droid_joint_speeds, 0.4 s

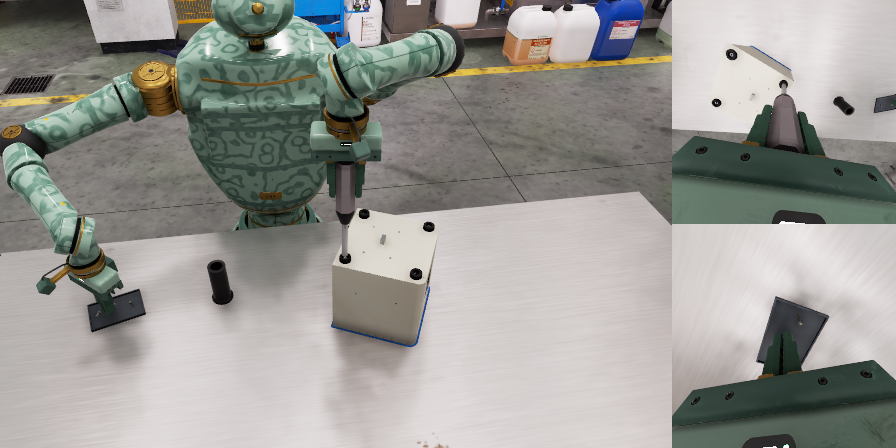R joints 87 64 -87 103 -128 95 -132, 495 -347 793, 0 1 -100, -59 -81 -1, 2. L joints 141 25 -108 76 -100 123 0, 550 160 1124, -1 0 -100, -9 -100 0, 33. Torso joints 225. Base. Camera 1255 90 1667, -75 6 -66, 8 100 0

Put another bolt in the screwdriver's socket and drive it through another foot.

[0.17, 0.24, 0.34, 0.22, 0.50, 0.18, 0.19, 1.00, 0.38, -0.03, -0.09, -0.12, 0.04, 0.41, -0.32, 0.79, 0.001, 0.000, 0.000, 0.000]
